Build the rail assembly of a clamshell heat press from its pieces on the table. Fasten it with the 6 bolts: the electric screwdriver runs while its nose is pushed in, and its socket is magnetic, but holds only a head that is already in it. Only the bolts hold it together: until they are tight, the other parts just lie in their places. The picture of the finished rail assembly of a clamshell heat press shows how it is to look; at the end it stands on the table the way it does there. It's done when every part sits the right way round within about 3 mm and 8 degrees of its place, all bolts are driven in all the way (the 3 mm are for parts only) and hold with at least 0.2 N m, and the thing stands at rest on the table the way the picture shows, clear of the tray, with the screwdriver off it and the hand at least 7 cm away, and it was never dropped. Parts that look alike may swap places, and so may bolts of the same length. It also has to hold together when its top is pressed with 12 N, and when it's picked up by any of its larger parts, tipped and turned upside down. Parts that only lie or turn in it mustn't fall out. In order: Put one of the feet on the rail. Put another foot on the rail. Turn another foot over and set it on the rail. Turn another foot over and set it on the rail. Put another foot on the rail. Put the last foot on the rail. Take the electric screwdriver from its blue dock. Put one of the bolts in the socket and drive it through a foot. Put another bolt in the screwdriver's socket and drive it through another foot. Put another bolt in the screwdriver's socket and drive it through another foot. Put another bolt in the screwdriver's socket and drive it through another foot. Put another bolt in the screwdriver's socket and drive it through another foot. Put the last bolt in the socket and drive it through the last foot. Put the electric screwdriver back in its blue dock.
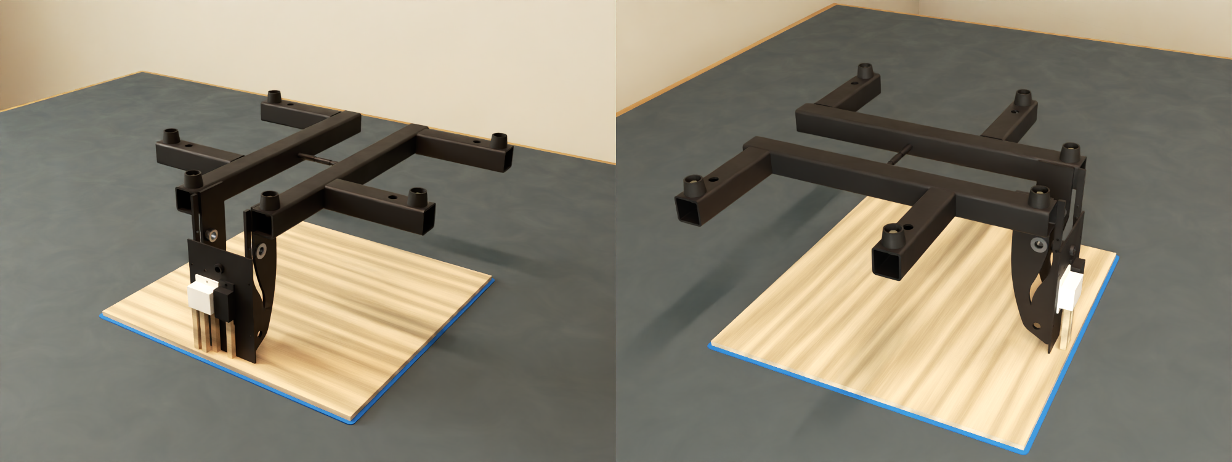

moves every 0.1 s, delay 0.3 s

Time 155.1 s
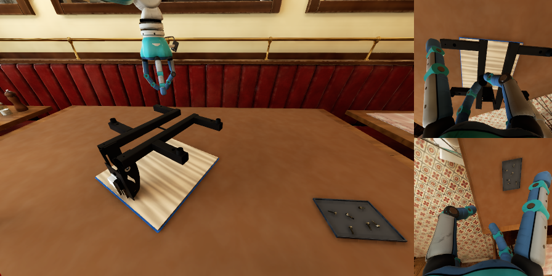C534 R598512253499600500584501554036t500475623i595500610m500525623r407500612e624426193 L460526369500600500595500530011t500511623i587500616m500486623r419500619e404466324 E528534

L485511521
L489510515
L493508509
L496505505
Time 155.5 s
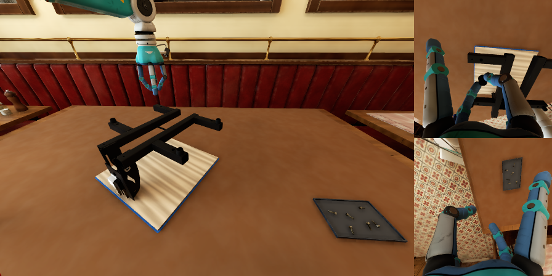C534 R598511253499600500584500554036t500475623i595500610m500525623r407500612e624426193 L450532382500600499595500530011t500511623i587500616m500486623r419500619e407470325 E528534

hold
hold
L500498499
L500498499
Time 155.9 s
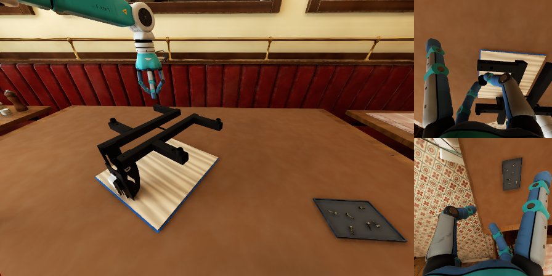C534 R598512253499600500584501553036t500475623i595500610m500525623r407500612e624426193 L447535386500600500595500530011t500511623i587500616m500486623r419500619e409472326 E528534

hold
hold
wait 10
L500500499
L499505499
